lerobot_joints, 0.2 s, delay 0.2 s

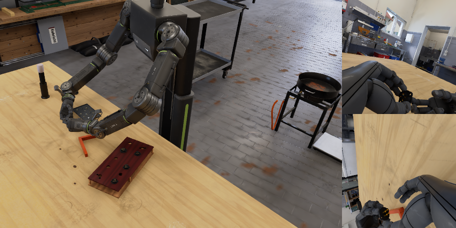R joints 21 18 -34 56 116 -51 41, 512 -41 841, -1 96 26, 53 23 -82, 42, tips 12 12 104, 20 67 105, 5 67 105, -8 34 55, -18 33 50. L joints 48 32 -101 71 64 33 59, 515 24 852, 5 -92 -39, -96 7 -28, 17, tips 12 -22 104, 20 -51 106, 5 -52 105, -8 -35 51, -18 -34 47. Torso joints 816. Base. Camera 783 1307 1787, -45 -68 -57, -86 50 8
{"right_j1.pos": 20.9, "right_j2.pos": 18.3, "right_j3.pos": -34.1, "right_j4.pos": 55.5, "right_j5.pos": 116.0, "right_j6.pos": -51.3, "right_j7.pos": 40.8, "right_grip.pos": 53, "right_thumb_x.pos": 12.3, "right_thumb_y.pos": 11.9, "right_thumb_z.pos": 104.4, "right_index_x.pos": 20.1, "right_index_y.pos": 66.8, "right_index_z.pos": 105.1, "right_middle_x.pos": 5.3, "right_middle_y.pos": 67.0, "right_middle_z.pos": 104.9, "right_ring_x.pos": -7.9, "right_ring_y.pos": 33.9, "right_ring_z.pos": 55.0, "right_little_x.pos": -17.9, "right_little_y.pos": 32.7, "right_little_z.pos": 49.9, "left_j1.pos": 47.8, "left_j2.pos": 32.4, "left_j3.pos": -101.3, "left_j4.pos": 70.8, "left_j5.pos": 64.0, "left_j6.pos": 33.0, "left_j7.pos": 59.5, "left_grip.pos": 21, "left_thumb_x.pos": 12.3, "left_thumb_y.pos": -21.6, "left_thumb_z.pos": 104.3, "left_index_x.pos": 20.0, "left_index_y.pos": -50.9, "left_index_z.pos": 105.8, "left_middle_x.pos": 4.9, "left_middle_y.pos": -51.9, "left_middle_z.pos": 105.2, "left_ring_x.pos": -8.1, "left_ring_y.pos": -34.6, "left_ring_z.pos": 51.3, "left_little_x.pos": -17.6, "left_little_y.pos": -33.9, "left_little_z.pos": 46.5, "t1.pos": 816.4, "forward.pos": 0.0, "left.pos": 0.0, "turn_left.pos": 0.0}

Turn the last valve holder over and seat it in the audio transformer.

{"right_j1.pos": 20.8, "right_j2.pos": 26.7, "right_j3.pos": -37.6, "right_j4.pos": 66.1, "right_j5.pos": 108.6, "right_j6.pos": -50.1, "right_j7.pos": 42.1, "right_grip.pos": 52, "right_thumb_x.pos": 12.4, "right_thumb_y.pos": 11.7, "right_thumb_z.pos": 104.4, "right_index_x.pos": 20.1, "right_index_y.pos": 66.8, "right_index_z.pos": 105.1, "right_middle_x.pos": 5.2, "right_middle_y.pos": 67.1, "right_middle_z.pos": 104.9, "right_ring_x.pos": -7.9, "right_ring_y.pos": 34.0, "right_ring_z.pos": 55.1, "right_little_x.pos": -17.8, "right_little_y.pos": 32.6, "right_little_z.pos": 49.9, "left_j1.pos": 43.6, "left_j2.pos": 41.7, "left_j3.pos": -92.0, "left_j4.pos": 83.3, "left_j5.pos": 70.0, "left_j6.pos": 16.3, "left_j7.pos": 33.3, "left_grip.pos": 3, "left_thumb_x.pos": 12.4, "left_thumb_y.pos": -25.8, "left_thumb_z.pos": 103.6, "left_index_x.pos": 19.7, "left_index_y.pos": -47.8, "left_index_z.pos": 105.0, "left_middle_x.pos": 4.9, "left_middle_y.pos": -50.3, "left_middle_z.pos": 104.7, "left_ring_x.pos": -8.2, "left_ring_y.pos": -34.2, "left_ring_z.pos": 51.8, "left_little_x.pos": -17.5, "left_little_y.pos": -33.9, "left_little_z.pos": 46.5, "t1.pos": 816.3, "forward.pos": 0.1, "left.pos": -0.1, "turn_left.pos": 0.0}
